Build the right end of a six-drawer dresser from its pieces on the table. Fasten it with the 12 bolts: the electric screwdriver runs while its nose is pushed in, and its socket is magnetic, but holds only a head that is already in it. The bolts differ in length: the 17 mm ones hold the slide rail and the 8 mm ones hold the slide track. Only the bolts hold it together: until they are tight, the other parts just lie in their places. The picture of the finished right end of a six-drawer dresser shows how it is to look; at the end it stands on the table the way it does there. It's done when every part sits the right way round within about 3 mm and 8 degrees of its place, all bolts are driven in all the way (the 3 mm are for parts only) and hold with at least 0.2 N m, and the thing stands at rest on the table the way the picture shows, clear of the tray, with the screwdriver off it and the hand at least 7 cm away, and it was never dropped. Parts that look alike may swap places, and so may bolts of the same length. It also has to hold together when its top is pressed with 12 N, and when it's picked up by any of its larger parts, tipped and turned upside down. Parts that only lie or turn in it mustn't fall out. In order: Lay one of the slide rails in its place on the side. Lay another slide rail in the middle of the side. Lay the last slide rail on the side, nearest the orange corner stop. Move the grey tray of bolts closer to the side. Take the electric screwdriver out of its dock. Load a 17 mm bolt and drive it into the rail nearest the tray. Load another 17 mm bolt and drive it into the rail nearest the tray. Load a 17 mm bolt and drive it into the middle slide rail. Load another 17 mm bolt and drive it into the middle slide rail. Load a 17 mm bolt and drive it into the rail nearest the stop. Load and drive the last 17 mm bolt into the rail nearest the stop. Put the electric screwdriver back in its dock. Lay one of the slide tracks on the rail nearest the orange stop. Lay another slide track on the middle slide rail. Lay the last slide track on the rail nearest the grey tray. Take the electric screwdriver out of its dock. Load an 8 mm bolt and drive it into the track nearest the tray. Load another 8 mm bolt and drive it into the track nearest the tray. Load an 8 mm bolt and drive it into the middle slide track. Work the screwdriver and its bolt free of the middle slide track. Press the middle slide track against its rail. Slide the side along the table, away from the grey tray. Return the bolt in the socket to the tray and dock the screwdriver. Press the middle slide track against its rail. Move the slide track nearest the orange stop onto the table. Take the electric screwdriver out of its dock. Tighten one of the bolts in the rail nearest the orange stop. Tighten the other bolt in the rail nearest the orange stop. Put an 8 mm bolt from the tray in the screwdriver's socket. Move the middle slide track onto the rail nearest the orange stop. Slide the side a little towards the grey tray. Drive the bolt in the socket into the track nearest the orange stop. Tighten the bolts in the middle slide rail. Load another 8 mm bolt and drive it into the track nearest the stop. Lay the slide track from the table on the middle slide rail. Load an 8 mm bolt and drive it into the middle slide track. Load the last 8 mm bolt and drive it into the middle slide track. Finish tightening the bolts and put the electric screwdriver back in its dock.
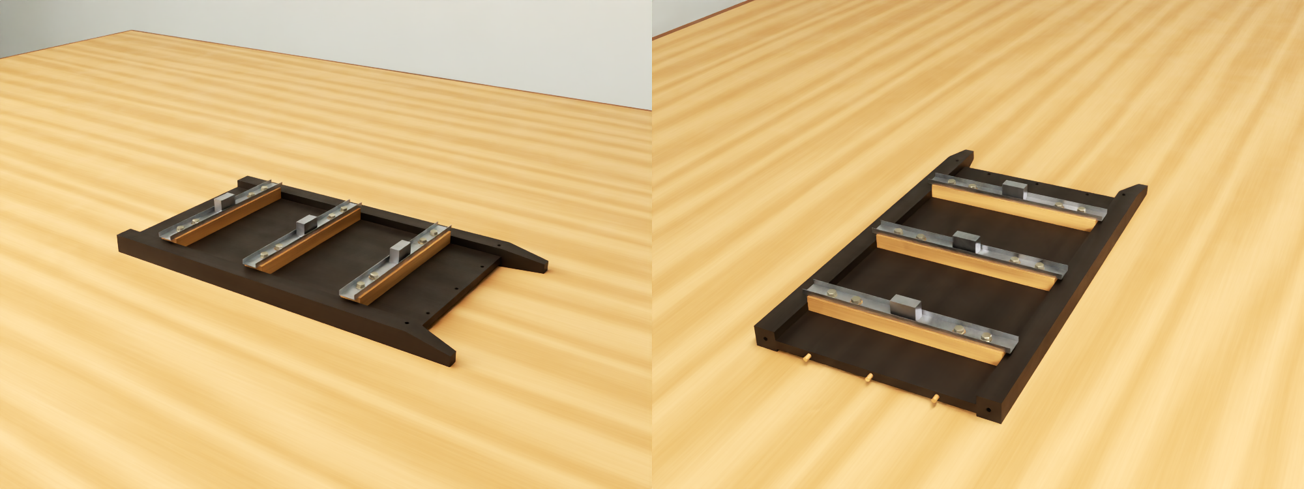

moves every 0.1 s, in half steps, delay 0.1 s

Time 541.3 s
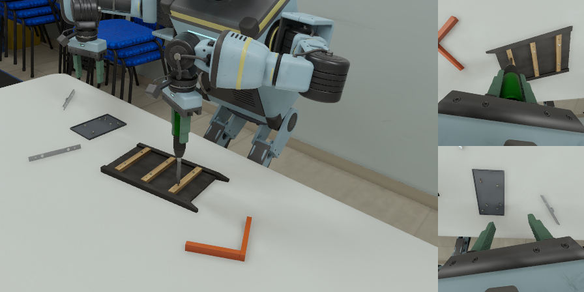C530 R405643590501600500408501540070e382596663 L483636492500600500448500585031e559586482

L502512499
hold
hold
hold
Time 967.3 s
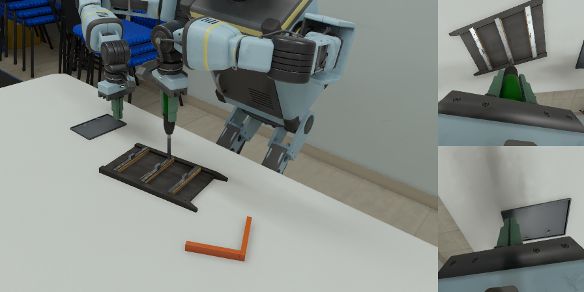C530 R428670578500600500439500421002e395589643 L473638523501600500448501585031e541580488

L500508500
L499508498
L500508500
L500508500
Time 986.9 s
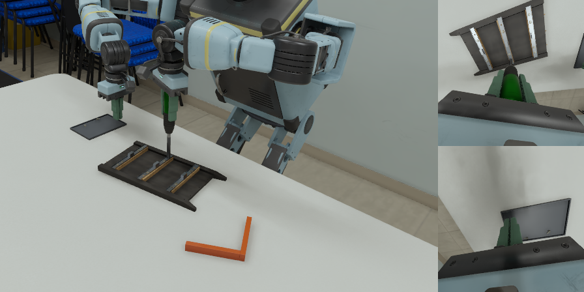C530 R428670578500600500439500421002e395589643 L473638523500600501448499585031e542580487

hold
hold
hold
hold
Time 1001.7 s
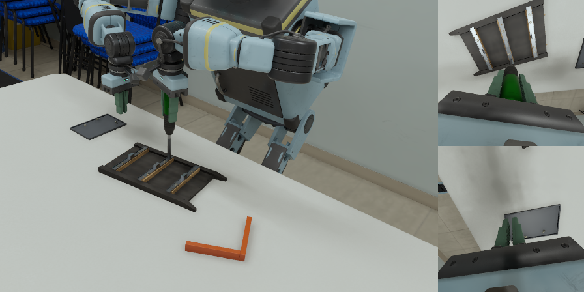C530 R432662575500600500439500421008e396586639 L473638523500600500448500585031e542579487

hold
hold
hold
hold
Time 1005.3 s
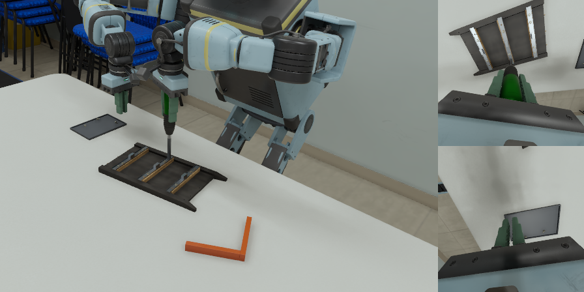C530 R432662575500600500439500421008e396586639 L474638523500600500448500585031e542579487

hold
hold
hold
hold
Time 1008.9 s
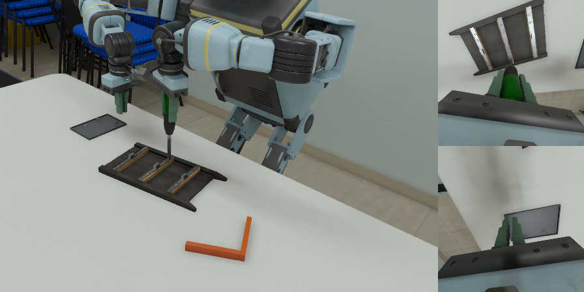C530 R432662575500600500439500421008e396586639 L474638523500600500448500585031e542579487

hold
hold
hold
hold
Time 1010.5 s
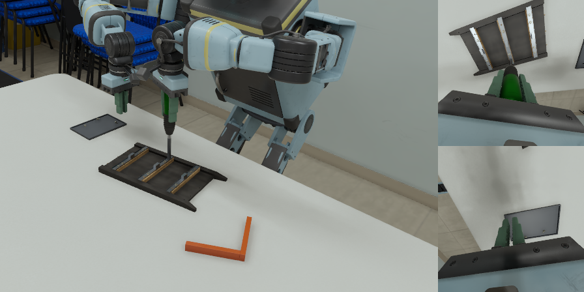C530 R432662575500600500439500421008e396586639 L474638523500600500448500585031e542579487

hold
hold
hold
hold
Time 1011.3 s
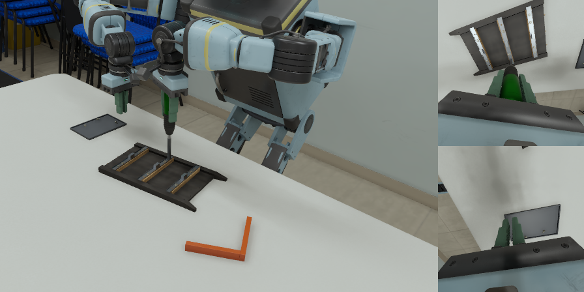C530 R432662575500600500439500421008e396586639 L474638523500600500448500585031e542579487

hold
hold
hold
hold
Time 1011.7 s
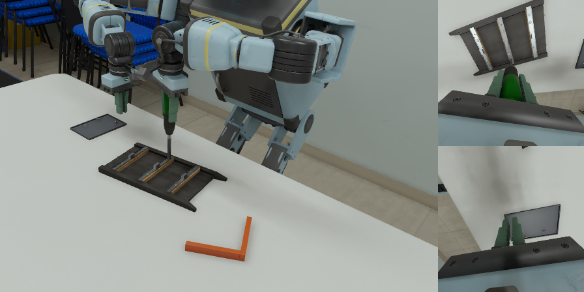C530 R432662575500600500439500421008e396586639 L474638523500600500448500585031e542579487

hold
hold
hold
hold
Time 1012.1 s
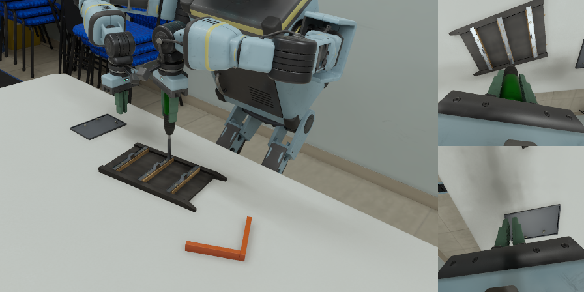C530 R432662575500600500439500421008e396586639 L474638523500600500448500585031e542579487

hold
hold
hold
hold
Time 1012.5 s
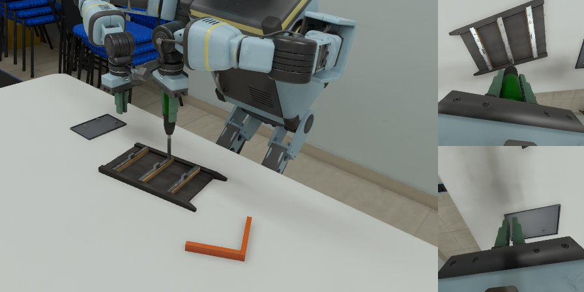C530 R432662575500600500439500421008e396586639 L474638523500600500448500585031e542579487

hold
hold
hold
hold
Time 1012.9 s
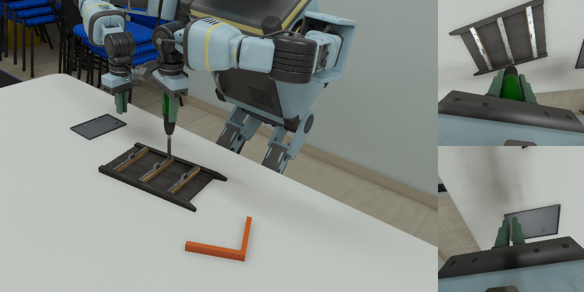C530 R432662575500600500439500421008e396586639 L474638523500600500448500585031e542579487

hold
hold
hold
hold
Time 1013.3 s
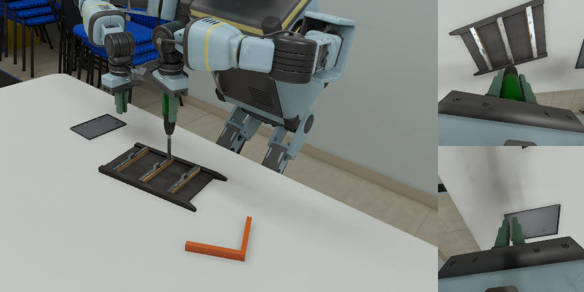C530 R432662575500600500439500421008e396586639 L474638523500600500448500585031e542579487

hold
hold
hold
hold
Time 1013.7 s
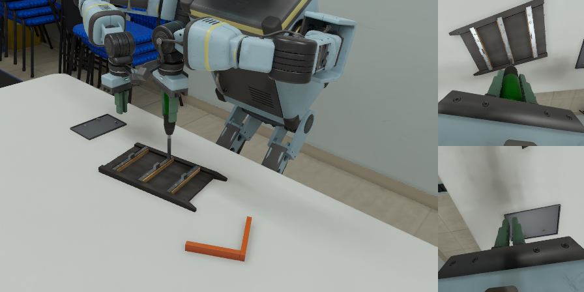C530 R432662575500600500439500421008e396586639 L474638523500600500448500585031e542579487

hold
hold
hold
hold
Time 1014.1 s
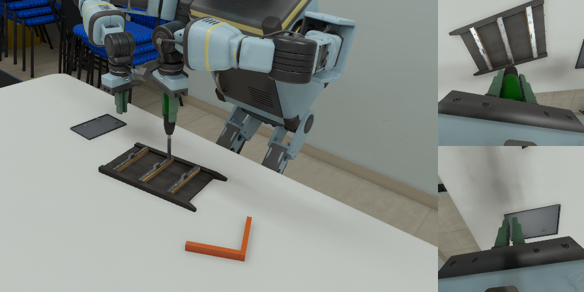C530 R432662575500600500439500421008e396586639 L474638523500600500448500585031e542579487

hold
hold
hold
hold
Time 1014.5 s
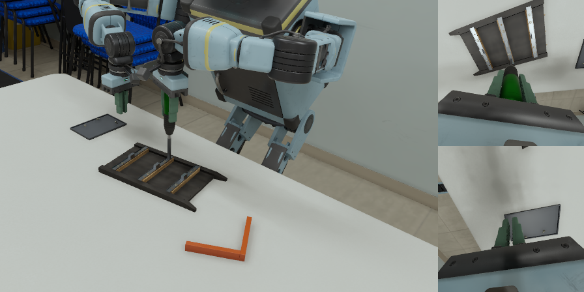C530 R432662575500600500439500421008e396586639 L474638523500600500448500586031e542579487

hold
hold
hold
hold
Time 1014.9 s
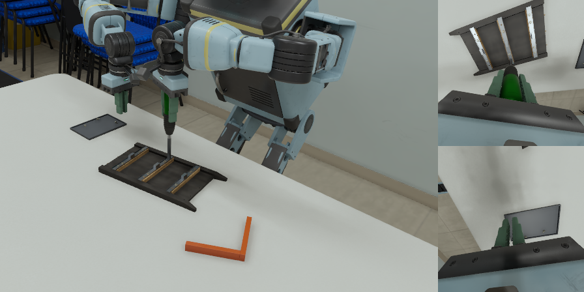C530 R432662575500600500439500421008e396586639 L474638523500600500448500585031e542579487

hold
hold
hold
hold
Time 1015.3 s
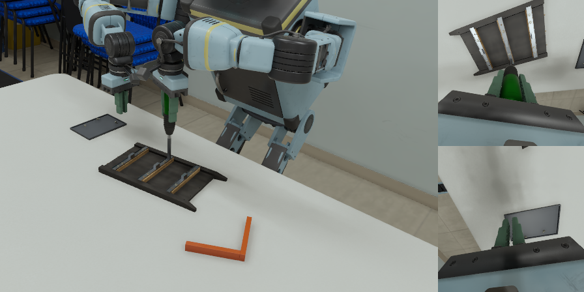C530 R432662575500600500439500421008e396586639 L474638523500600500448500585031e542579487

hold
hold
hold
hold
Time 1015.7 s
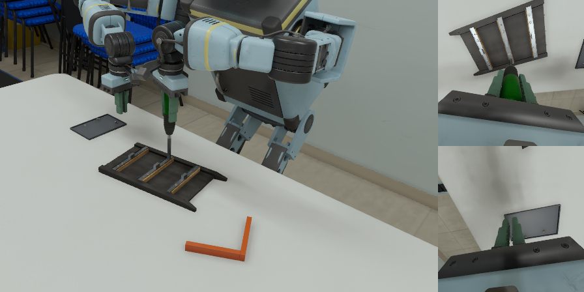C530 R432662575500600500439500421008e396586639 L474638523500600500448500586031e542579487

hold
hold
hold
hold
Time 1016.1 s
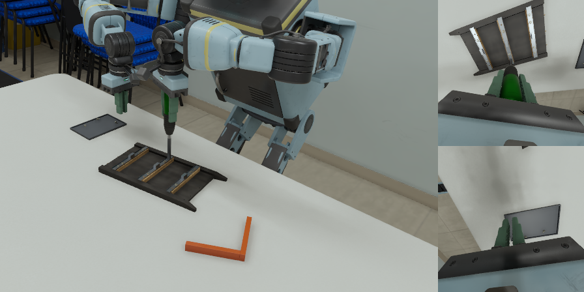C530 R432662575500600500439500421008e396586639 L474638523500600500448500585031e542579487

hold
hold
hold
hold
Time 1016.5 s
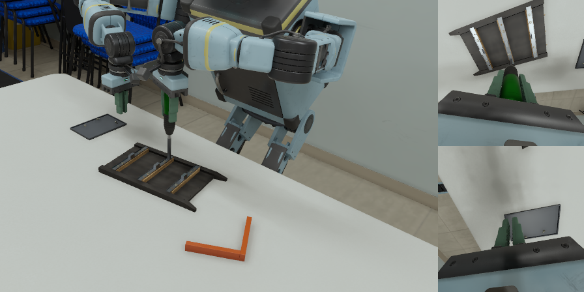C530 R432662575500600500439500421008e396586639 L474638523500600500448500585031e542579487

hold
hold
hold
hold
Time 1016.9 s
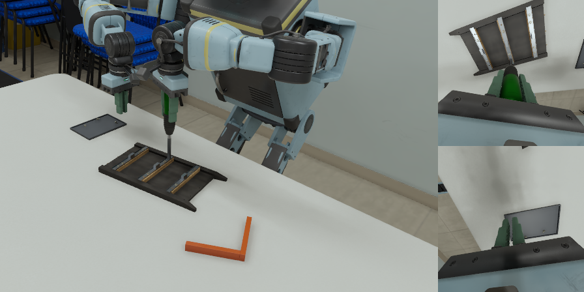C530 R432662575500600500439500421008e396586639 L474638523500600500448500585031e542580487

hold
hold
hold
hold
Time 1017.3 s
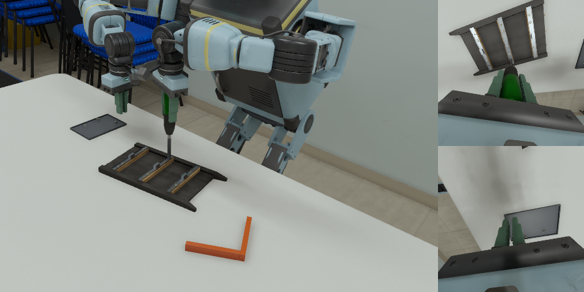C530 R432662575500600500439500421008e396586639 L474638523500600500448500586031e542579487

hold
hold
hold
hold
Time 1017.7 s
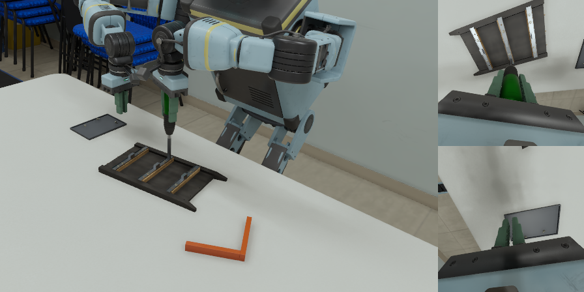C530 R432662575500600500439500421008e396586639 L474638523500600500448500585031e542579487

hold
hold
hold
hold
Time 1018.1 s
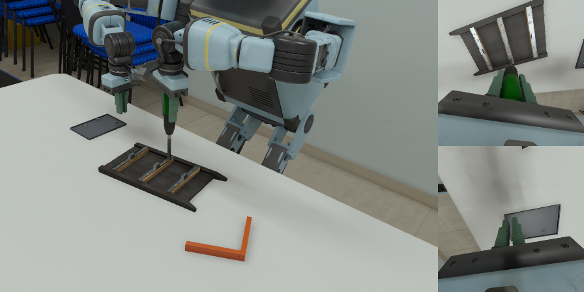C530 R432662575500600500439500421008e396586639 L474638523500600500448500585031e542579487

hold
hold
hold
hold
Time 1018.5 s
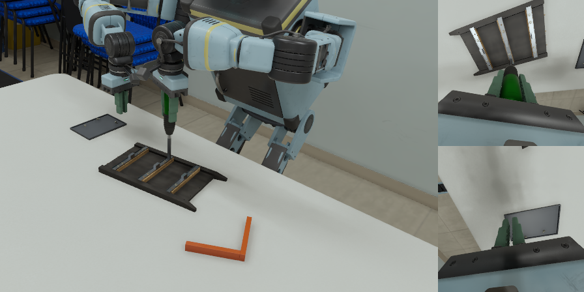C530 R432662575500600500439500421008e396586639 L474638523500600500448500585031e542579487

hold
hold
hold
hold
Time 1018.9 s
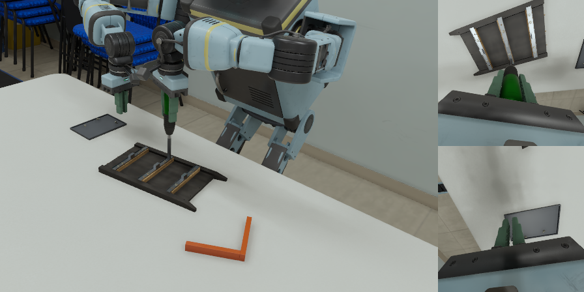C530 R432662575500600500439500421008e396586639 L474638523500600500448500585031e542579487

hold
hold
hold
hold
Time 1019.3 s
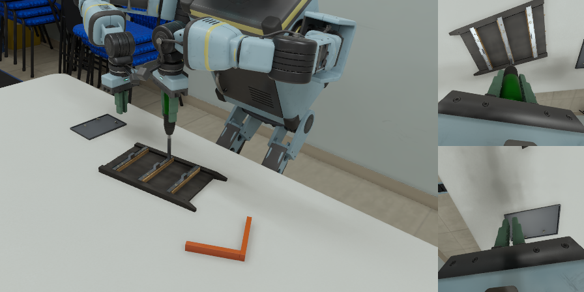C530 R432662575500600500439500421008e396586639 L474638523500600500448500585031e542579487

hold
hold
hold
hold
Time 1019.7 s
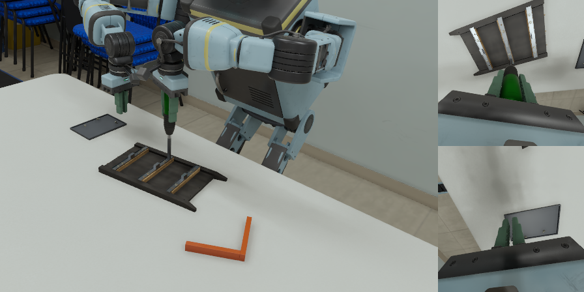C530 R432662575500600500439500421008e396586639 L474638523500600500448500585031e542579487

hold
hold
hold
hold
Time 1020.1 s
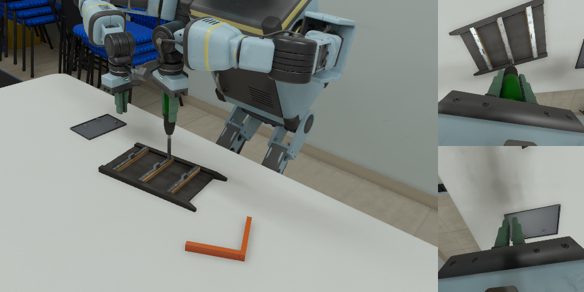C530 R432662575500600500439500421008e396586639 L474638523500600500448500585031e542579487

hold
hold
hold
hold
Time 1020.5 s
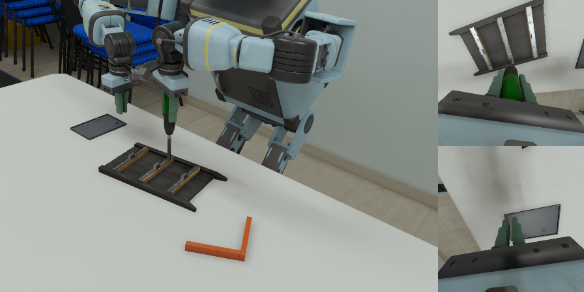C530 R432662575500600500439500421008e396586639 L474638523500600500448500585031e542579487

hold
hold
hold
hold
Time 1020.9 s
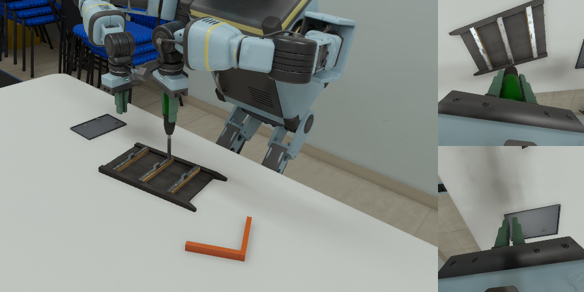C530 R432662575500600500439500421008e396586639 L474638523500600500448500585031e542579487

hold
hold
hold
hold
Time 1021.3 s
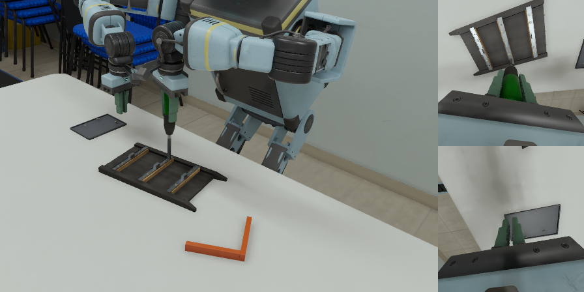C530 R432662575500600500439500421008e396586639 L474638523500600500448500585031e542580487

hold
hold
hold
hold
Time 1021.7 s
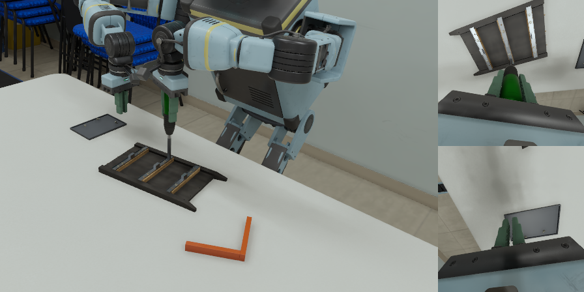C530 R432662575500600500439500421008e396586639 L474638523500600500448500585031e542579487

hold
hold
hold
hold
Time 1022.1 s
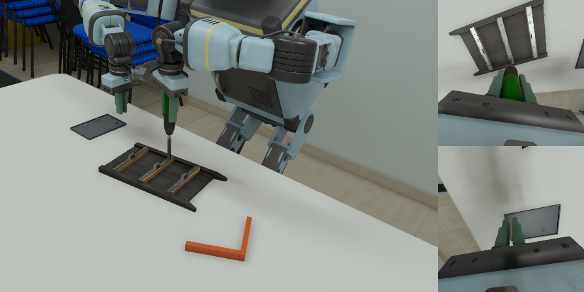C530 R432662575500600500439500421008e396586639 L474638523501600500448500585031e542579487

hold
R500496500
R500476497500498500500
R503460490496488498516
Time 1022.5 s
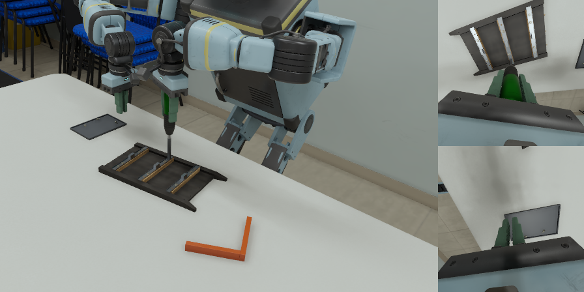C530 R432661575500600501439501421008e396586639 L474638523500600500448500585031e542579487

R503460478484464492500
R503470468473442488500
R503480462467432490500e500510538
R503486462462428494500
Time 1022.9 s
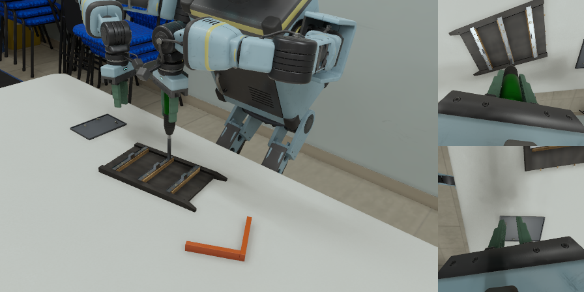C530 R433654569508599488466491406024e396585644 L474638523500600500448500585031e542580487

R503486462459428499500
R500484462456430502500e503514536
R500488462454432506500
R502486460452434510500
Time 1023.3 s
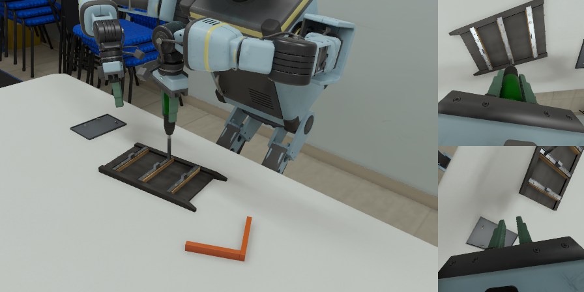C530 R433651561521591466516462409024e396588651 L474638523500600500448500585031e542580487

R506484462451438513500
R508484461448440515500
R513490462445442520500e501518512
R523494464443446524500
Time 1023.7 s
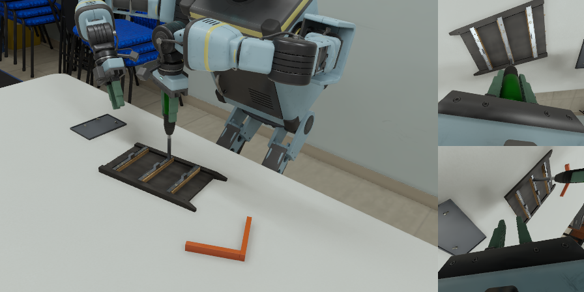C530 R435648552533577446556438445024e396593655 L474638523500600500448500585031e542580487

R535498467441448528500
R545500470439452530500
R555504472438456531500
R561506475438462534500
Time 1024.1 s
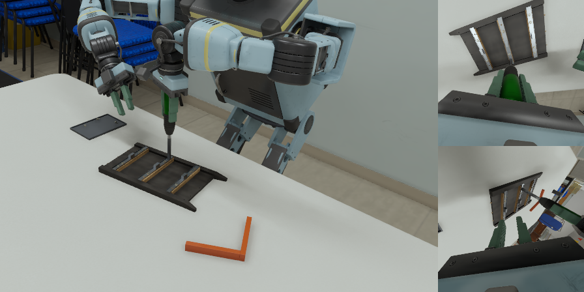C530 R443647545542558430580440499024e396598656 L474638523500600500448500585031e542580487

R567510478439466535500
R569510481440470534500
R563510483446476532500
R555508482451484528500
